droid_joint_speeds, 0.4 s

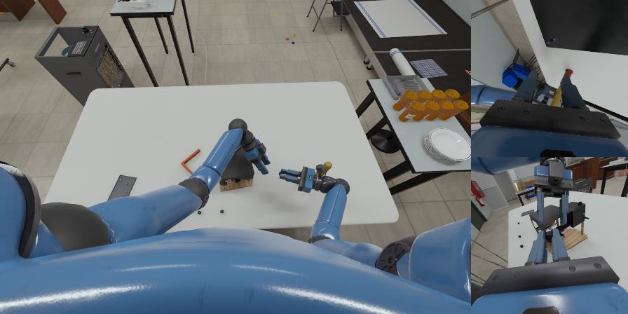R joints 30 2 70 77 -101 72, 431 -170 205, 24 96 -16, 97 -25 -4, 16. L joints -21 24 63 44 -95 -71, 460 -95 203, -36 -59 -72, 93 -17 -33, 50. Torso joints 831. Base. Camera 94 6 977, 46 4 -89, 9 -100 0

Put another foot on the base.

[0.00, 0.00, 0.01, 0.00, 0.00, 0.00, 1.00, -0.06, -0.13, 0.21, -0.07, -0.05, -0.04, 0.44, 0.000, 0.000, 0.000, 0.000]
